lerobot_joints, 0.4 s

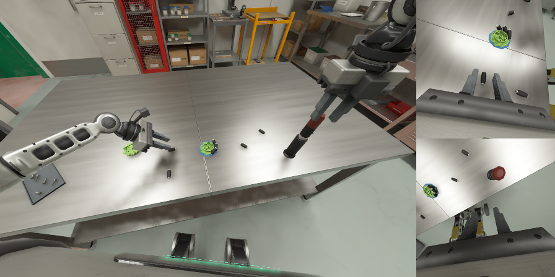R joints 106 59 -91 110 -78 99 -129, 405 -260 269, 0 0 -100, 0 -100 0, 34. L joints 28 60 -45 101 95 -51 128, 445 203 55, 25 -66 -71, -93 -36 0, 34. Torso joints 388. Base. Head 5 50. Camera 117 7 496, 64 6 -77, 9 -100 0
{"right_j1.pos": 106.4, "right_j2.pos": 59.5, "right_j3.pos": -91.5, "right_j4.pos": 109.8, "right_j5.pos": -77.9, "right_j6.pos": 99.2, "right_j7.pos": -128.8, "right_grip.pos": 31, "left_j1.pos": 28.4, "left_j2.pos": 59.6, "left_j3.pos": -44.9, "left_j4.pos": 100.9, "left_j5.pos": 95.1, "left_j6.pos": -50.9, "left_j7.pos": 128.3, "left_grip.pos": 30, "t1.pos": 387.9, "forward.pos": 0.0, "left.pos": 0.0, "turn_left.pos": 0.0, "pan.pos": 5.0, "tilt.pos": 50.1}

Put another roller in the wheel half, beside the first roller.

{"right_j1.pos": 106.4, "right_j2.pos": 59.4, "right_j3.pos": -91.5, "right_j4.pos": 109.8, "right_j5.pos": -77.9, "right_j6.pos": 99.2, "right_j7.pos": -128.8, "right_grip.pos": 31, "left_j1.pos": 27.4, "left_j2.pos": 59.4, "left_j3.pos": -44.8, "left_j4.pos": 100.3, "left_j5.pos": 95.5, "left_j6.pos": -49.9, "left_j7.pos": 127.4, "left_grip.pos": 30, "t1.pos": 388.1, "forward.pos": 0.0, "left.pos": 0.0, "turn_left.pos": 0.0, "pan.pos": 5.0, "tilt.pos": 50.0}
